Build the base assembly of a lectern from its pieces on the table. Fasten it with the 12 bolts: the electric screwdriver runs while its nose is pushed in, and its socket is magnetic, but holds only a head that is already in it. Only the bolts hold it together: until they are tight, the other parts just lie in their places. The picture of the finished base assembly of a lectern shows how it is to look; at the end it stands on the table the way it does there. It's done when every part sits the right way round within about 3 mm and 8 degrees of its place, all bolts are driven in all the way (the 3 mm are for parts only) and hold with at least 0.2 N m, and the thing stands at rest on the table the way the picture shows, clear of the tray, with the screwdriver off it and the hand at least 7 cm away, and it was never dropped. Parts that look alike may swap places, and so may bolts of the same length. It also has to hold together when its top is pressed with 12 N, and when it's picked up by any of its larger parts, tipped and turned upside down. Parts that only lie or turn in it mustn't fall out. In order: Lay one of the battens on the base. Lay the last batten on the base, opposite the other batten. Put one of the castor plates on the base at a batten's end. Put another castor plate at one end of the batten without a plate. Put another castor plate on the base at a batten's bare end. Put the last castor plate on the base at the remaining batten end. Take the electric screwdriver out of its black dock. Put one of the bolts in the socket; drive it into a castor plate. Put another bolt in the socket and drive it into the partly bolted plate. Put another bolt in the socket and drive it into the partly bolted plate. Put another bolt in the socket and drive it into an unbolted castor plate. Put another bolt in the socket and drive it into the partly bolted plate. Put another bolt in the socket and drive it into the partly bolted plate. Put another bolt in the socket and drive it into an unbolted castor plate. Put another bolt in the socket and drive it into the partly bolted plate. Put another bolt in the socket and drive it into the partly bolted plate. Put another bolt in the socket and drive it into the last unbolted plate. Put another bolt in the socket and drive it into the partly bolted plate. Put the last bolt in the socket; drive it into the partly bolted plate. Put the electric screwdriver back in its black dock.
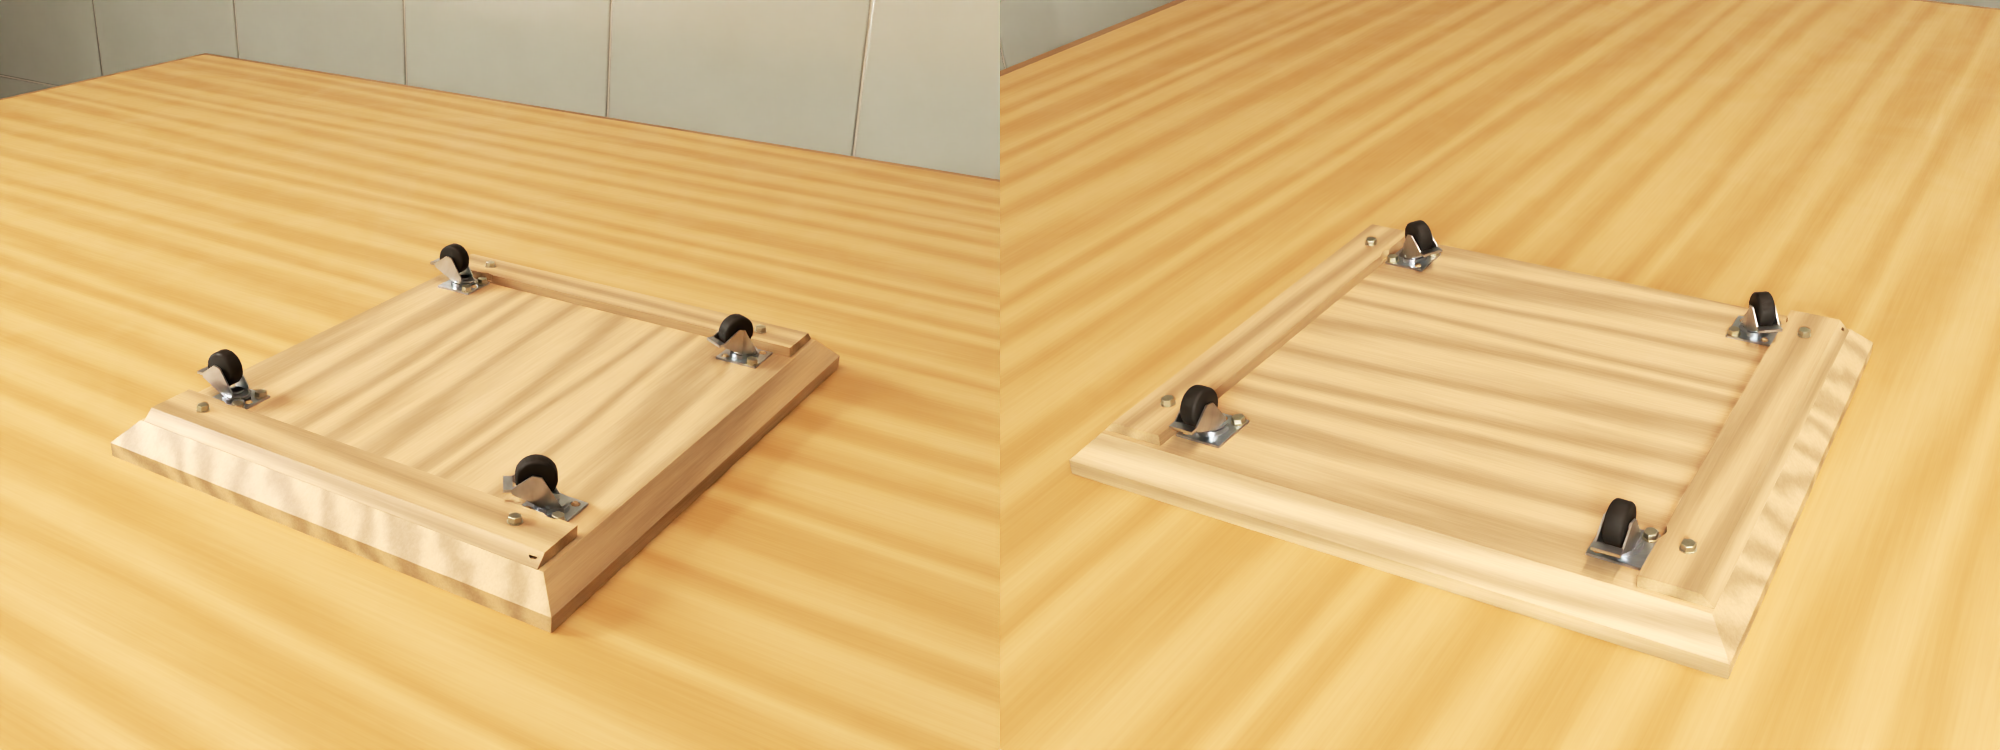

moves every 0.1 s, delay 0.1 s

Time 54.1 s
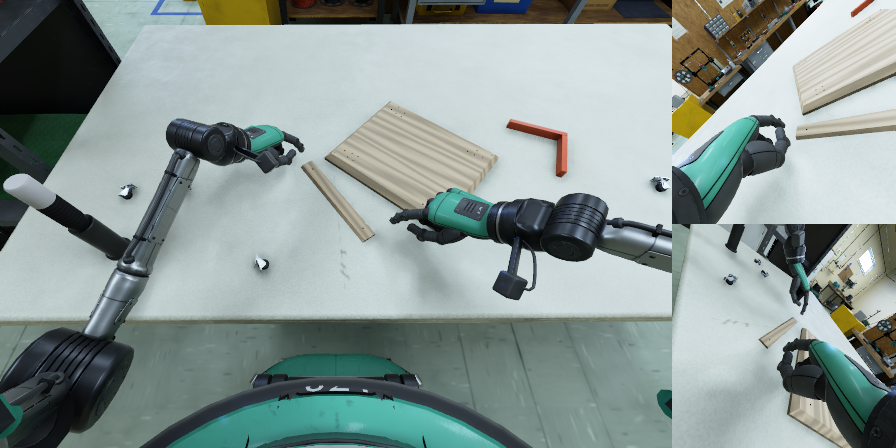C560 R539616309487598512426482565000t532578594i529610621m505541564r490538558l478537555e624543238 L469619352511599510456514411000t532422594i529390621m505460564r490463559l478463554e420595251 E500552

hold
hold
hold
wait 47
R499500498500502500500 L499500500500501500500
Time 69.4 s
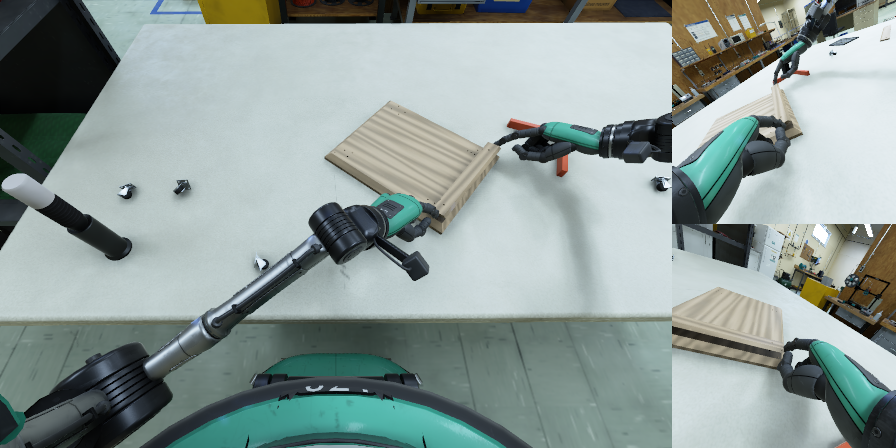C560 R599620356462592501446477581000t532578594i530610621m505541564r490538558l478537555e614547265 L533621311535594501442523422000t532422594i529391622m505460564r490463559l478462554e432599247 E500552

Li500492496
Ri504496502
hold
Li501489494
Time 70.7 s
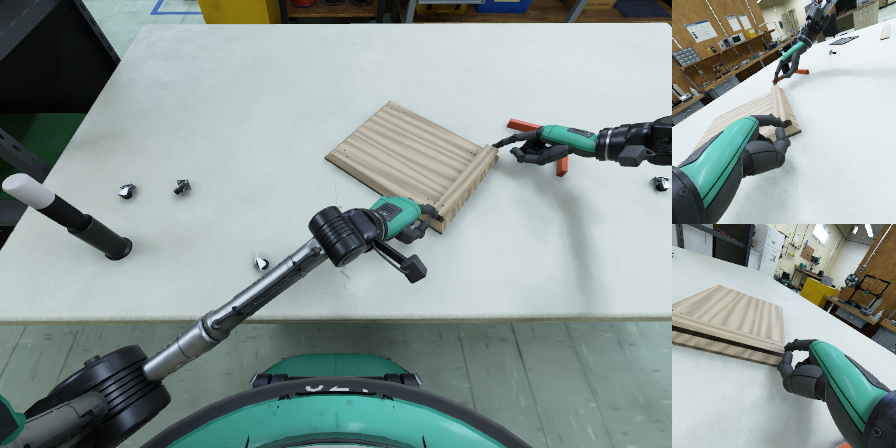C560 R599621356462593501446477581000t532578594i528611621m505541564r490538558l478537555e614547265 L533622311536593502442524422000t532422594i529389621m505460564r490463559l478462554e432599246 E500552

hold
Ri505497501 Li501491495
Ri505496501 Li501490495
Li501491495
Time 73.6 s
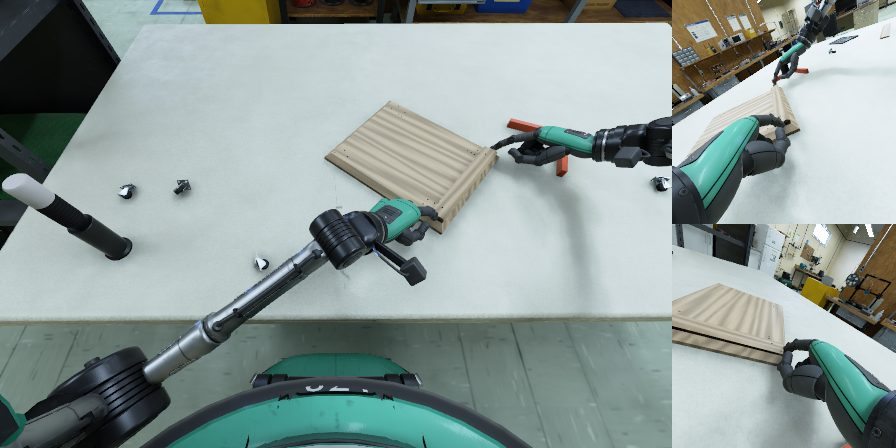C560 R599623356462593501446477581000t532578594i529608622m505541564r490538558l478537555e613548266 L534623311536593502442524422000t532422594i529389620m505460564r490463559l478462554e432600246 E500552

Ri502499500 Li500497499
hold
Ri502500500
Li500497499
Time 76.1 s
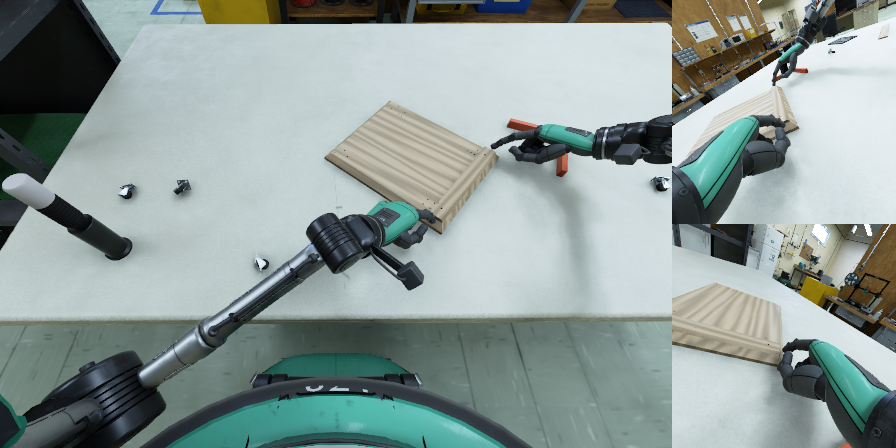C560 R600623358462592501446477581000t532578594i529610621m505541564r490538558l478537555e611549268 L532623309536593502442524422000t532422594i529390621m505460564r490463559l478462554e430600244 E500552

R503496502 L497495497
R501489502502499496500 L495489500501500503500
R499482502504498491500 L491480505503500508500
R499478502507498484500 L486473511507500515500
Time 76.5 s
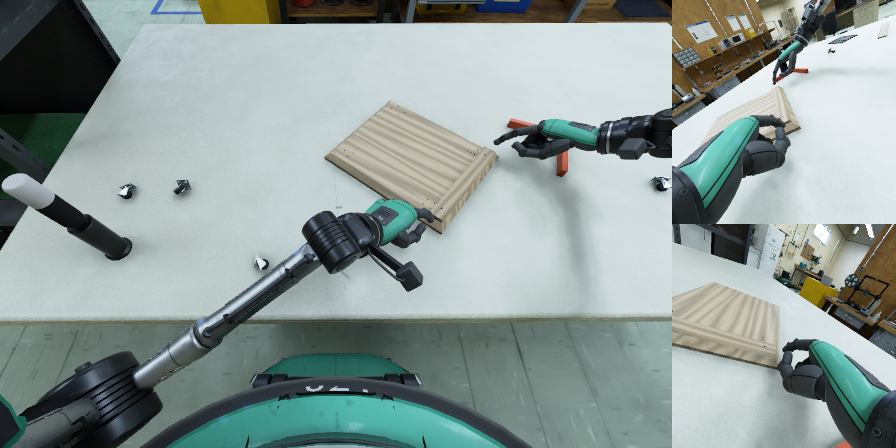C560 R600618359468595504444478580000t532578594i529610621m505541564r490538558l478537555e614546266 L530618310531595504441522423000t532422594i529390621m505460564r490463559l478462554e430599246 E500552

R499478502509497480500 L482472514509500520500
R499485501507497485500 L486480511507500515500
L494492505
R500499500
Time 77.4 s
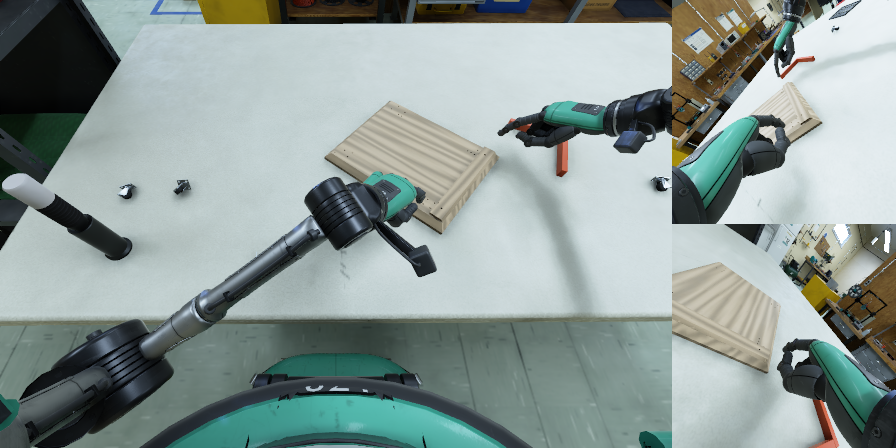C560 R601612360487598512437483576000t532578594i529610621m505541564r490538558l478537555e618539261 L524610314512598513437517425000t532422594i529390621m505460564r490463559l478462554e432597254 E500552

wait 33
R499501497 L503501500500500501500
R496502492499500499500 L508504501499500502500
R494504486499500498500 L515508501498500502500
R493506481499500498500 L522512501497500502500
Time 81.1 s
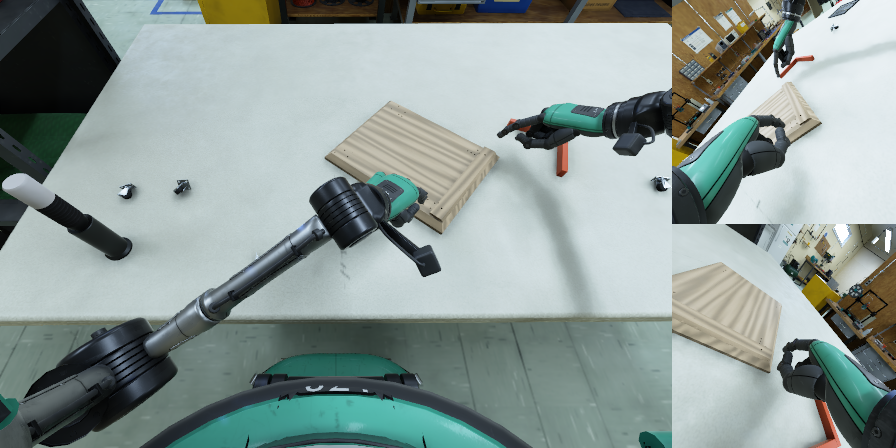C560 R600613358488599511437484576000t532578594i529610621m505541564r490538558l478537555e620538258 L526611315510599512436515424000t532422594i529390621m505460564r490463559l478462554e435597255 E500552

R492507477498500498500 L523513502497500502500
R492507474498500497500 L519512502498500502500
R493508478 L512510501
R496509486499500499500 L505507500
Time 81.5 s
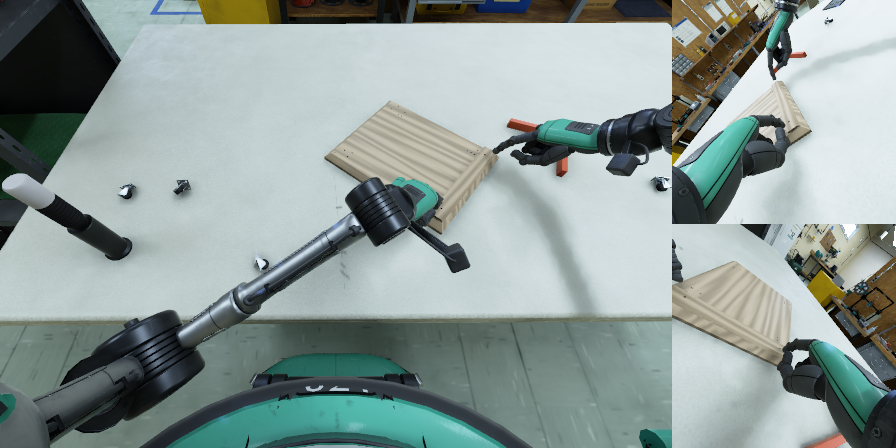C560 R597616348492599509437488576000t532578594i529610621m505541564r490538558l478537555e622536250 L534617315507599508436510424000t532422594i529390621m505460564r490463559l478462554e443597257 E500552

R498509493499500499500 L500505500500500500500
R498507498 L499504500e497499502
R498504500 L500503500
R499501501
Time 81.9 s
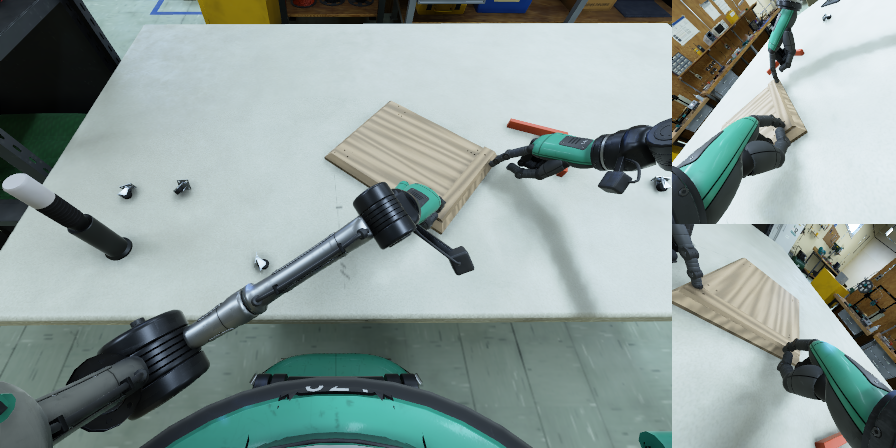C560 R596620345493599508437489577000t532578594i529610621m505541564r490538558l478537555e623537250 L535619315507599508436510424000t532422594i529390621m505460564r490463559l478462554e442597257 E500552

R499500501 Li500501500
R498500502
R498500502
R498500501
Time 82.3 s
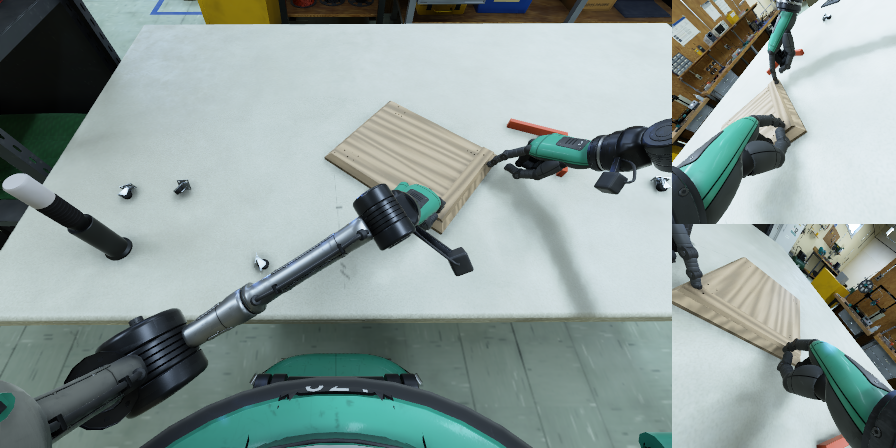C560 R595620346493599508437489577000t532578594i529610621m505541564r490538558l478537555e622537251 L535619315507599508436511424000t532422594i529390621m505460564r490463559l478462554e442597257 E500552

R498499501
hold
R499500501
Ri500502499
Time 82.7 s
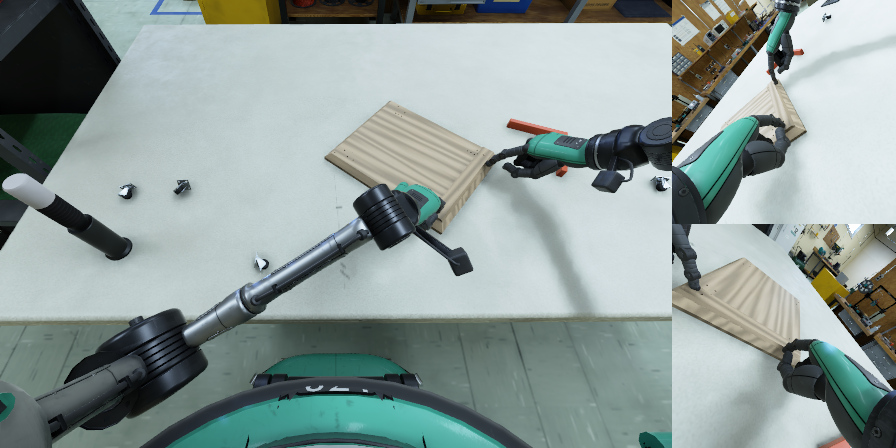C560 R594620346493599509437489577000t532578594i529608622m505541564r490538558l478537555e622537251 L535619315507599508436510424000t532422594i529390621m505460564r490463559l478462554e442597257 E500552

R500500500
R501499498i500503499
R503496501
R505492507i500501500
R505492514i500499500
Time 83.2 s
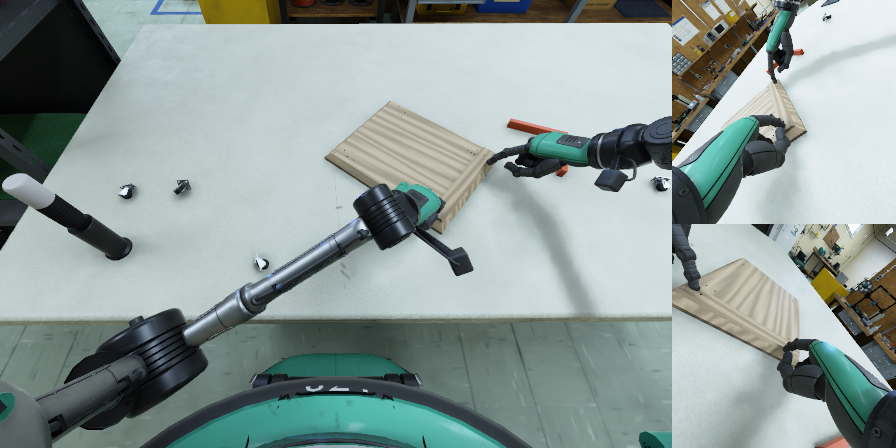C560 R596618347493599509437489577000t532578594i529611621m505541564r490538558l478537555e622537252 L535619315507599508436510424000t532422594i529390621m505460564r490463559l478462554e442597257 E500552

R505495520
R503499519 L499499500
R502502511 L499496500
L499495500
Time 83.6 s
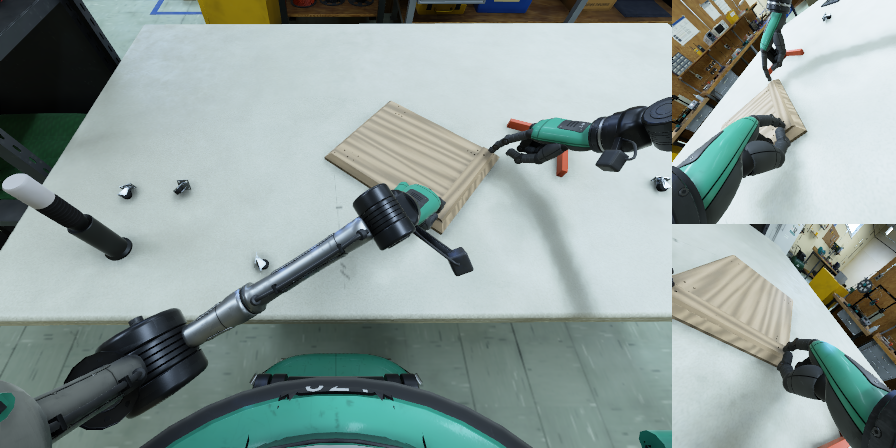C560 R597618354493599508436489576000t532578594i529610621m505541564r490538558l478537555e620538257 L535619315507599508436510424000t532422594i529390621m505460564r490463559l478462554e442597257 E500552

hold
hold
R500500500
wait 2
L500500499
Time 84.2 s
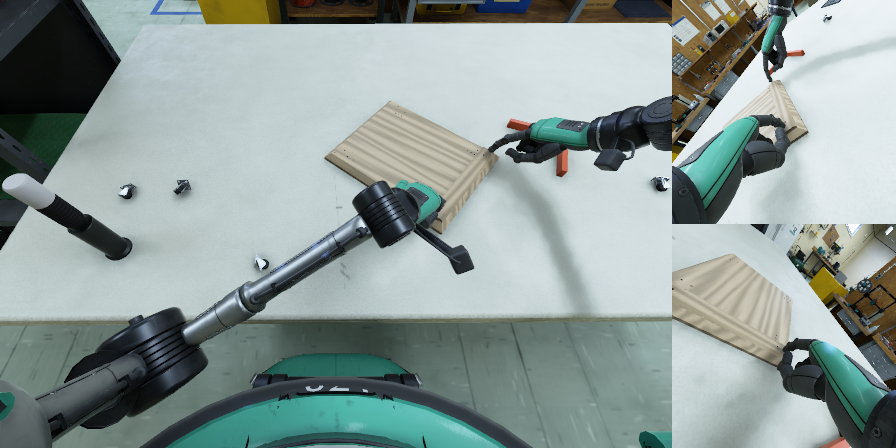C560 R597618354493599508437489577000t532578594i529610621m505541564r490538558l478537555e620539257 L535618315507599508436510424000t532422594i529390621m505460564r490463559l478462554e442596257 E500552

R500501499 L500501499
R500502500 L500502500
R500502500 L500503500
R500502500 L500503500
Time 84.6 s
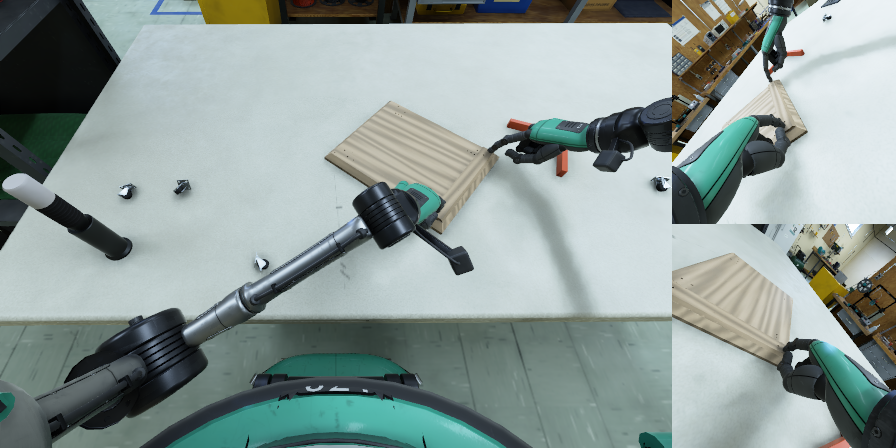C560 R597618354493599508437489577000t532578594i529610621m505541564r490538558l478537555e620539258 L535619315507599508436510424000t532422594i529390621m505460564r490463559l478462554e442597257 E500552

R501502499 L501502500
R502501500 L501501500
R500501501 L500501501
R497501502 L498501502
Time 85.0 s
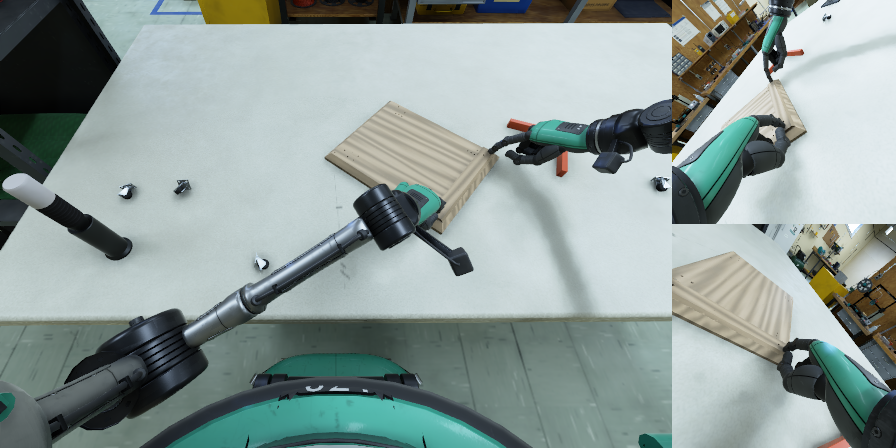C560 R598619354493599508437489577000t532578594i529610621m505541564r490538558l478537555e619539258 L535619316507599508436511424000t532422594i529390621m505460564r490463559l478462554e442597257 E500552

R497501500i500499501 L497501500
R498501499 L497501498
R500501497i500500501 L500501497i499500501
R502501497 L502500498i499501501
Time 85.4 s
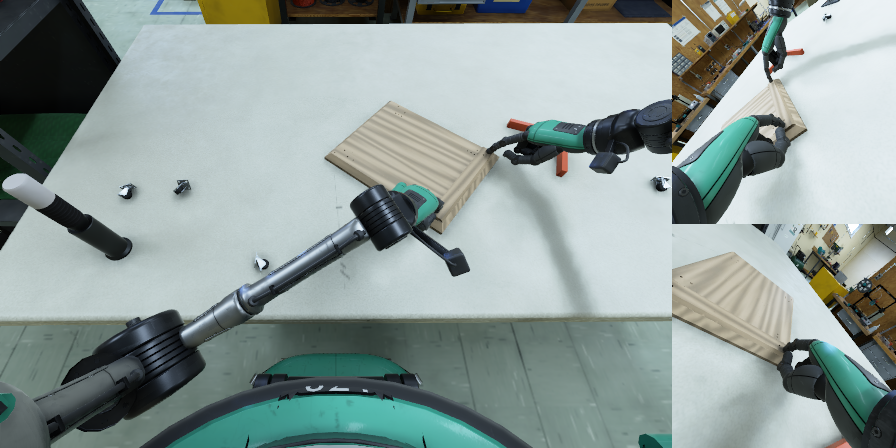C560 R597619354493599509437489577000t532578594i528611621m505541564r490538558l478537555e620539258 L534620315507599508436511424000t532422594i529388621m505460564r490463559l478462554e442597257 E500552

R502501499 L502500500i499502501
R500501502i501500500 L501501501i500501501
L500501501i500501501
hold
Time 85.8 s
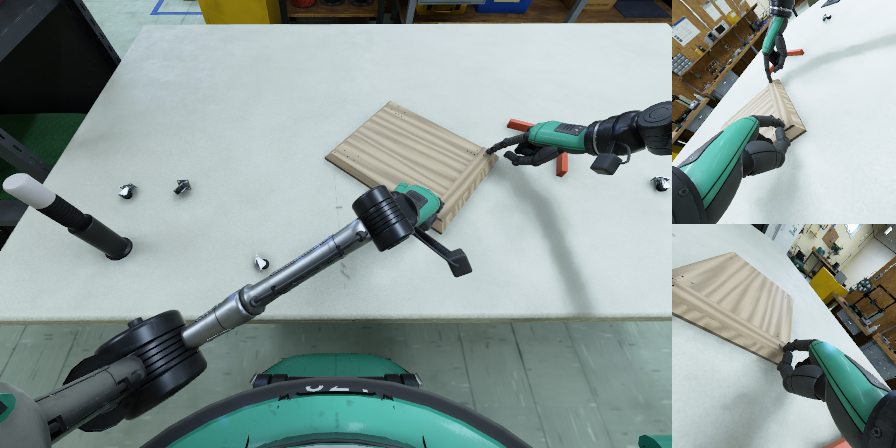C560 R597620354493599509437489577000t532578594i529612621m505541564r490538558l478537555e619539258 L535619315507599508436511424000t532422594i528389622m505460564r490463559l478462554e442597257 E500552

Li500504501
Ri500499500
Re500508497 Li501503500e510505487
Li501502500
Ri500497500 Li501501500
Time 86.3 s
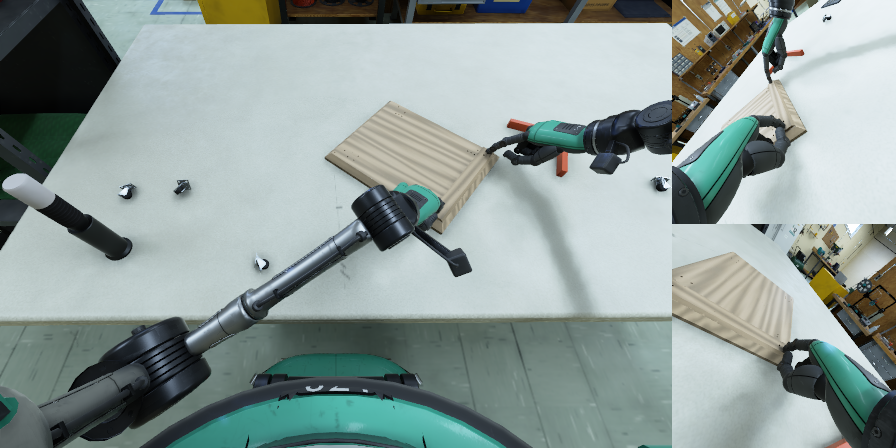C560 R597620354493599509437489576000t532578594i529612621m505541564r490538558l478537555e619541257 L535619315507599508436511424000t532422594i529390621m505460564r490463559l478462554e444598253 E500552

R500499500 L499499500
R500497500i499496501 L498496500
R501494500i499496501 L497491500e496498506
R502491503500500501500i499498501 L492486499501500499500e487496510
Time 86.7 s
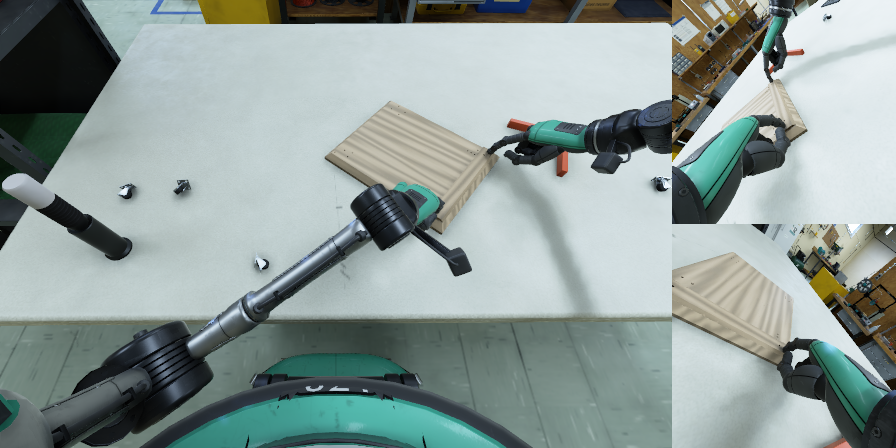C560 R597618354493599508437489577000t532578594i528608621m505541564r490538558l478537555e620541257 L534618315507599508436511424000t532422594i529391621m505460564r490463559l478462554e444598254 E500552

R506487510502500502500i500501500 L480483498503500498500i500499500
R508486514503500503500 L473484498503500497500e471499498
R508489513502500504500i501502500 L477488498503501497500i499499500
R505493509501500503500 L485492499
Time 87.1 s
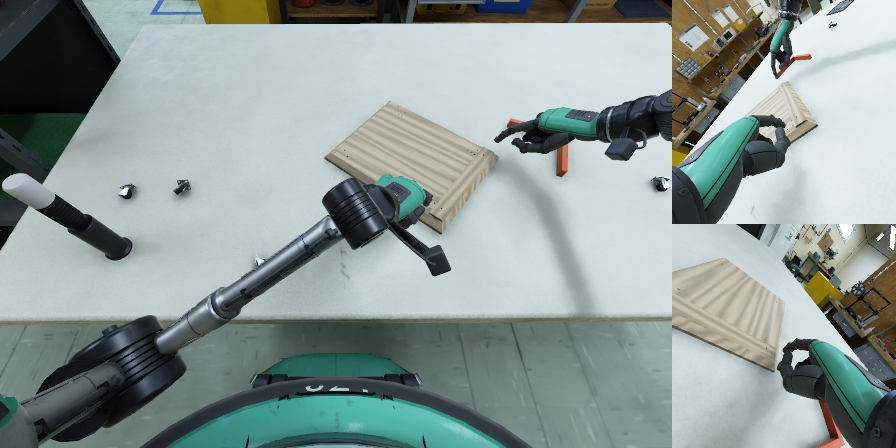C560 R600613359489599511437484576000t532578594i529609621m505541564r490538558l478537555e619542259 L525611315511599513436517425000t532422594i529390621m505460564r490463559l478462554e433597255 E500552

R503497504 L493496499
hold
hold
hold
hold
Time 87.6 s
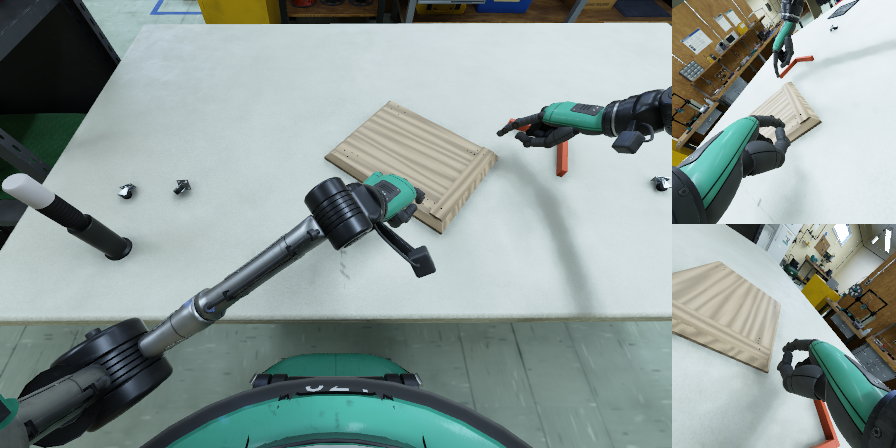C560 R601613360488599512437483576000t532578594i529610621m505541564r490538558l478537555e618542260 L523610314511599513436517425000t532422594i528390621m505460564r490463559l478462554e431597254 E500552

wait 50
L500498500
L501484500
L501466500e506494516
L501470500
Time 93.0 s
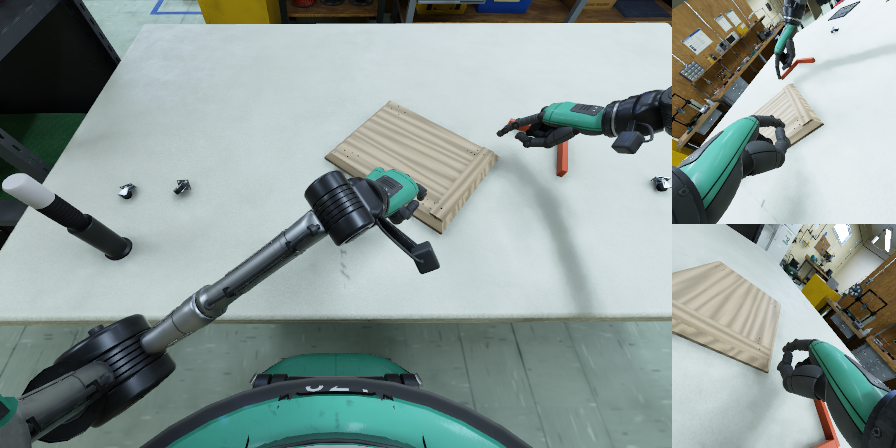C560 R601613360488599512437483576000t532578594i529610621m505541564r490538558l478537555e618542260 L524603314511599513436517425000t532422594i528390622m505460564r490463559l478462554e433596257 E500552

hold
Le498499503
hold
hold
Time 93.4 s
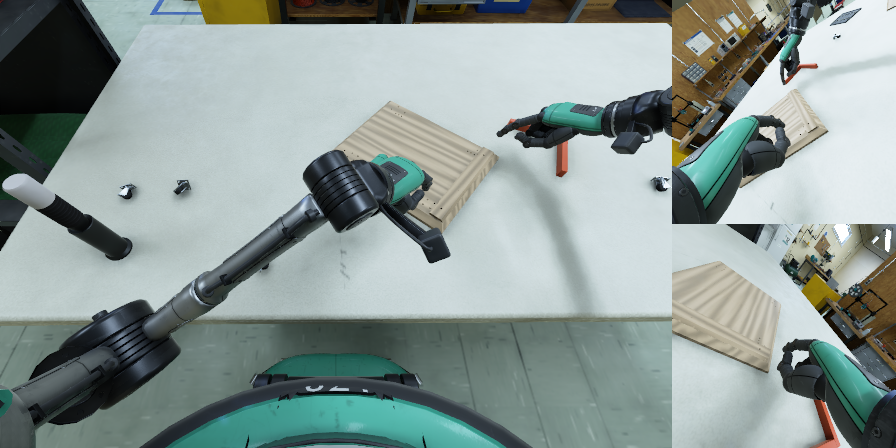C560 R601613360488599512437483576000t532578594i529610621m505541564r490538558l478537555e618542260 L524600314511599513436517425000t532422594i528390622m505460564r490463559l478462554e433595260 E500552

L500499500
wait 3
B500497500
B499493500
R501500500 B499488500
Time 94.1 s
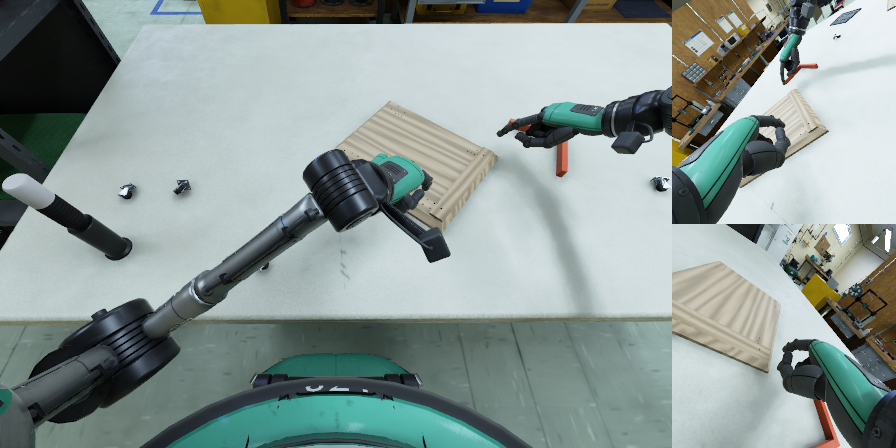C560 R601613360488599512437483576000t532578594i529610621m505541564r490538558l478537555e619542260 L524600314511599513436517425000t532422594i528390622m505460564r490463559l478462554e434595259 E500552

B498484500
B498480500
B498477500
B498473500
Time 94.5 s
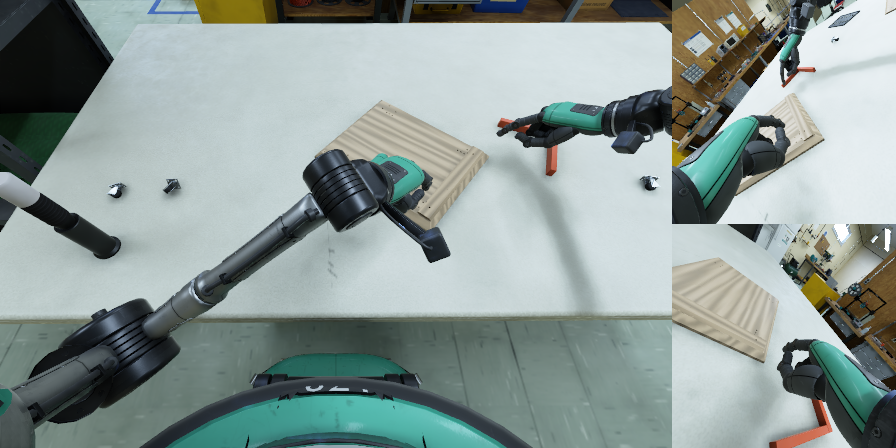C560 R601613360488599512437483576000t532578594i529610621m505541564r490538558l478537555e620542260 L524600315511599513436517425000t532422594i528390622m505460564r490463559l478462554e435595260 E500552

B497468500
B496465500
B496462501
B496458501
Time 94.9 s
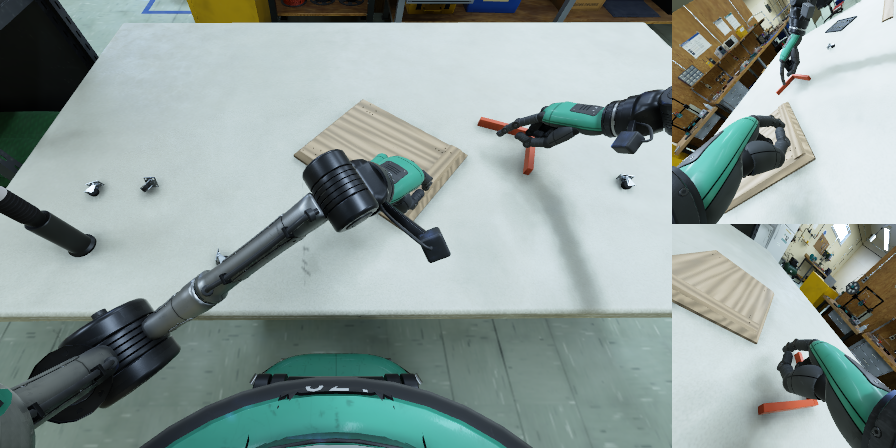C560 R601613360488599512437483576000t532578594i529610621m505541564r490538558l478537555e620542260 L524600314511599513436517425000t532422594i528390622m505460564r490463559l478462554e435595259 E500552

B496455500
B496453500
R501500500 B495451500
B495449500
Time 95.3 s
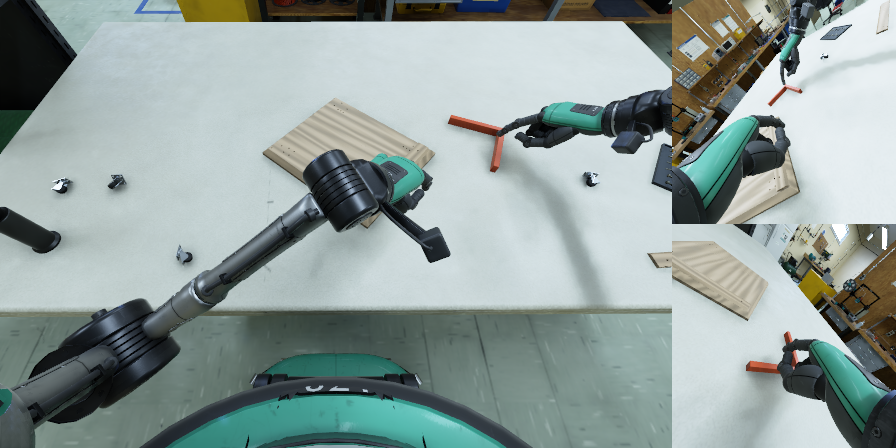C560 R601613360488599512437483576000t532578594i529610621m505541564r490538558l478537555e621542259 L524600314511599513436517425000t532422594i528390622m505460564r490463559l478462554e436595259 E500552

B495447500
B495445500
B494444501
B494443501
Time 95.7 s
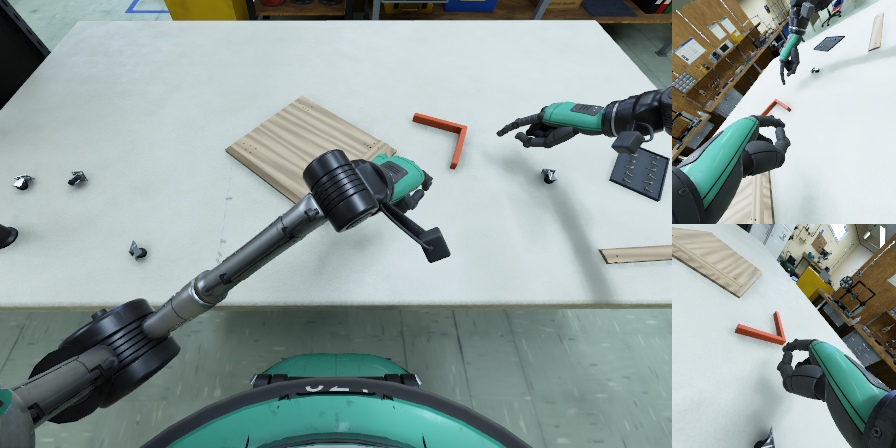C560 R601613360488599512437483576000t532578594i529610621m505541564r490538558l478537555e621542260 L524600314511599513436517425000t532422594i528390622m505460564r490463559l478462554e436595259 E500552

B494442500
B495442500
B495442500
B494442500
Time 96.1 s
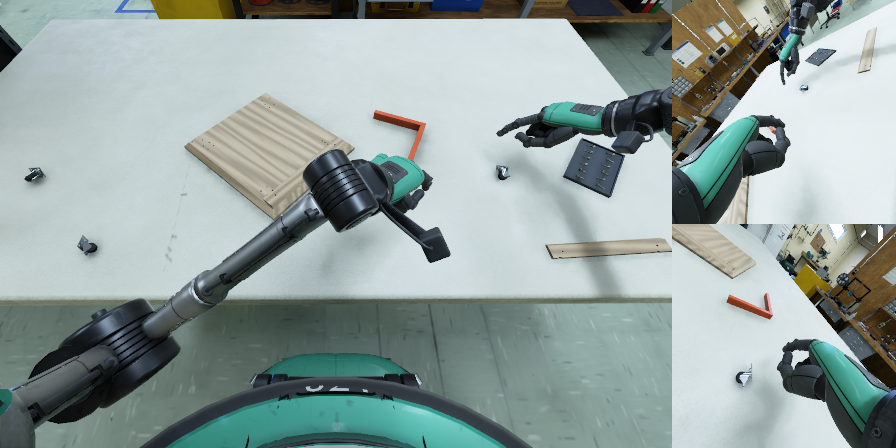C560 R601613360488599512437483576000t532578594i529610621m505541564r490538558l478537555e621542260 L524600315511599513436517425000t532422594i528390622m505460564r490463559l478462554e436595260 E500552

B494443500
B495445500
B495446500
B495447501
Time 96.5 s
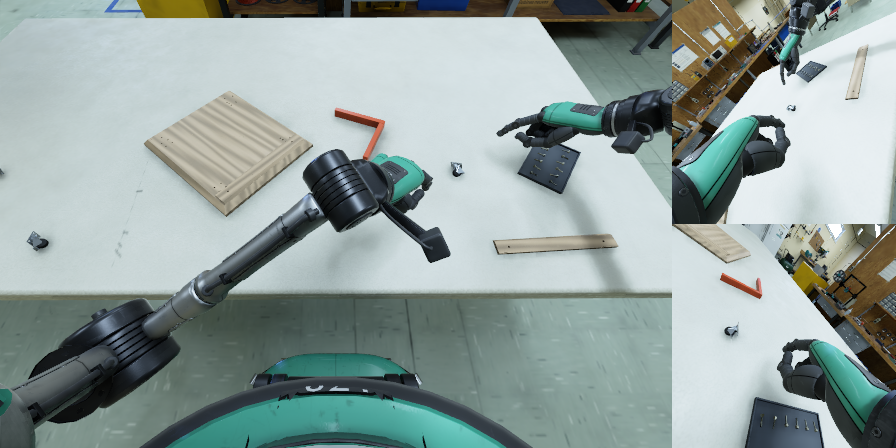C560 R601613360488599512437483576000t532578594i529610621m505541564r490538558l478537555e621542260 L524600315511599513436517425000t532422594i528390622m505460564r490463559l478462554e436595260 E500552

B495449501
B495451500
B496454500
B496457500
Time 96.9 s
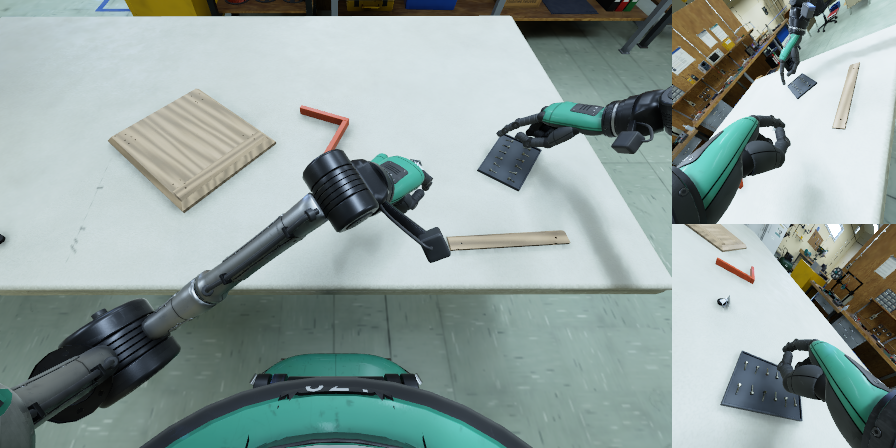C560 R601613360488599512437483576000t532578594i529610621m505541564r490538558l478537555e620542260 L524600315511599513436517425000t532422594i528390622m505460564r490463559l478462554e435595260 E500552

B496460500
B496463500
B497466500
B497470500
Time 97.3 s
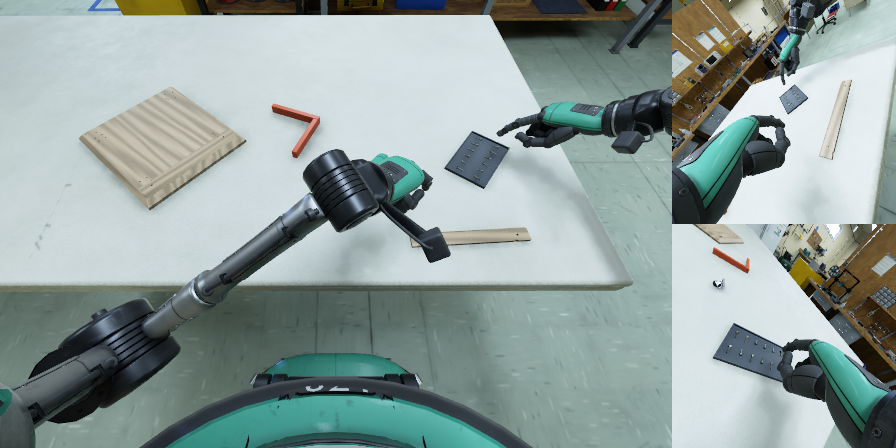C560 R601613360488599512437483576000t532578594i529610621m505541564r490538558l478537555e620542260 L524600314511599513436517425000t532422594i528390622m505460564r490463559l478462554e435595260 E500552

B497474500
B498477500
B499481501
B499486501
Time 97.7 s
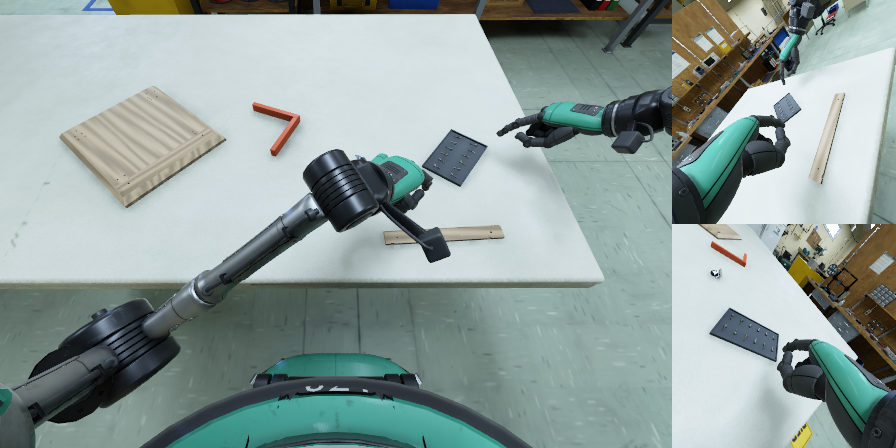C560 R601613360488599512437483576000t532578594i529610621m505541564r490538558l478537555e619542260 L524600315511599513436517425000t532422594i528390622m505460564r490463559l478462554e434595260 E500552

B499490500
B499494500
hold
hold
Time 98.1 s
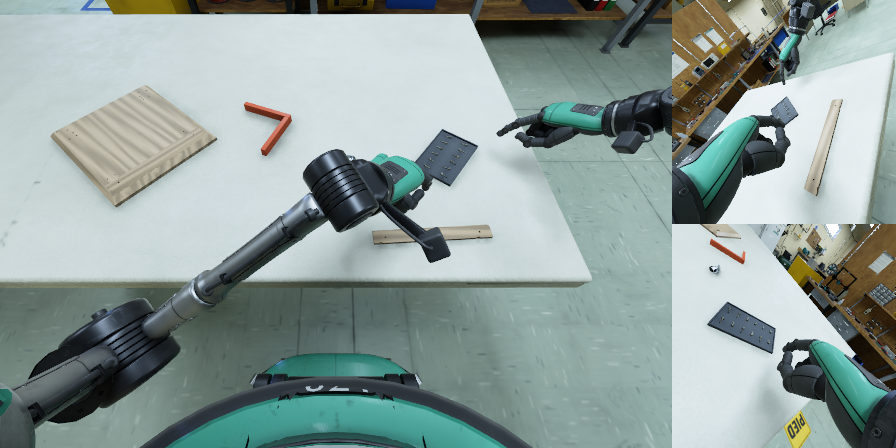C560 R601613360488599512437483576000t532578594i529610621m505541564r490538558l478537555e618542260 L524600314511599513436517425000t532422594i528390622m505460564r490463559l478462554e433595260 E500552

hold
hold
hold
hold
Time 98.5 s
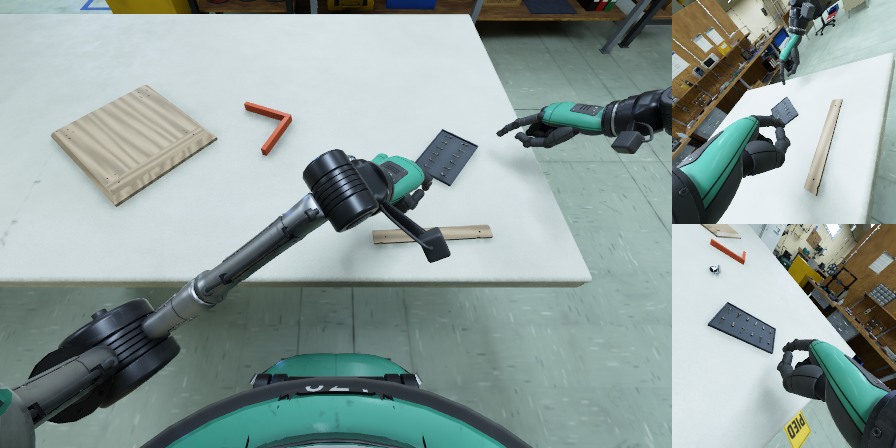C560 R601613360488599512437483576000t532578594i529610621m505541564r490538558l478537555e618542260 L524600314511599513436517425000t532422594i528390622m505460564r490463559l478462554e433595260 E500552

hold
hold
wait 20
R500500498 L499500499
R498501490500501500500 L495503498500499500500
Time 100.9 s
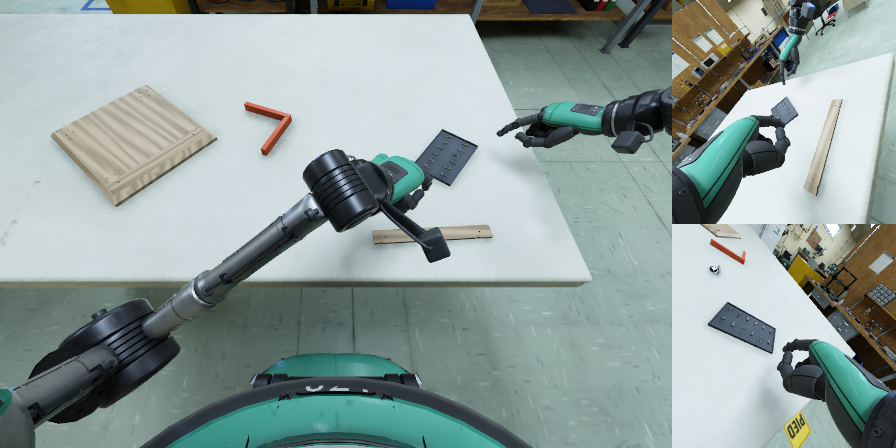C560 R601613360488599512437483576000t532578594i529610621m505541564r490538558l478537555e618542260 L524600314511599513436517425000t532422594i528390622m505460564r490463559l478462554e433595260 E500552

R496502479500502500500 L489507496500498500500
R495503465500503500500 L483511492500497500500
R494504454500504500500 L479514489500496500500
R492504451501505500500 L477516488500496500500
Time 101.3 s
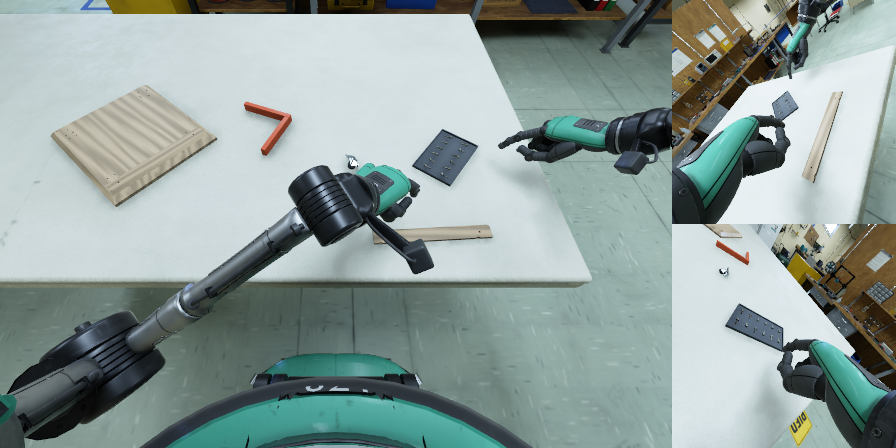C560 R599614346489599512441483579000t532578594i529610621m505541564r490538558l478537555e624538246 L517605311510599513439517422000t532422594i528390622m505460564r490463559l478462554e426596254 E500552

R491503451501505500500 L477517489500496500500
R491505451500504500500 L477518490500496500500
R491505451500504500500 L477517491500496500500
R491505451500504500500 L477517490500496500500
